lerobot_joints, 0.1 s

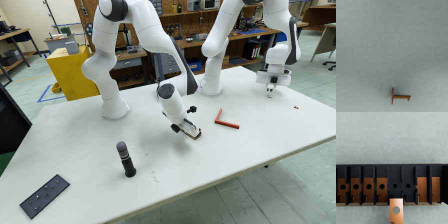R joints 63 27 -22 132 65 31 53, 438 -23 810, -13 32 -94, 92 38 0, 0. L joints -35 18 -23 147 59 38 -150, 287 679 805, 30 -30 -91, 64 77 -4, 14. Camera 993 -254 1360, -78 21 -59, 31 95 -7
{"right_j1.pos": 63.4, "right_j2.pos": 26.9, "right_j3.pos": -21.7, "right_j4.pos": 132.2, "right_j5.pos": 65.1, "right_j6.pos": 31.2, "right_j7.pos": 52.7, "right_grip.pos": 0, "left_j1.pos": -34.9, "left_j2.pos": 18.3, "left_j3.pos": -22.8, "left_j4.pos": 146.8, "left_j5.pos": 58.7, "left_j6.pos": 37.5, "left_j7.pos": -150.4, "left_grip.pos": 17}

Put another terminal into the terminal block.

{"right_j1.pos": 63.4, "right_j2.pos": 27.9, "right_j3.pos": -21.2, "right_j4.pos": 131.7, "right_j5.pos": 65.6, "right_j6.pos": 30.6, "right_j7.pos": 52.4, "right_grip.pos": 0, "left_j1.pos": -34.9, "left_j2.pos": 18.3, "left_j3.pos": -22.8, "left_j4.pos": 146.8, "left_j5.pos": 58.7, "left_j6.pos": 37.6, "left_j7.pos": -150.4, "left_grip.pos": 17}
